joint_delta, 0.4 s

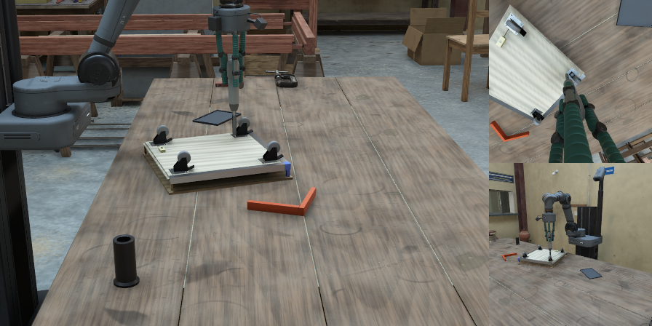R joints -7 -3 17 84 -27 92 149, 571 92 205, 2 2 -100, -25 97 2, 33. Torso joints 631. Base. Camera 630 -1878 649, -1 94 -33, 100 1 -1

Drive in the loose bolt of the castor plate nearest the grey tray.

R503500513481497516490486
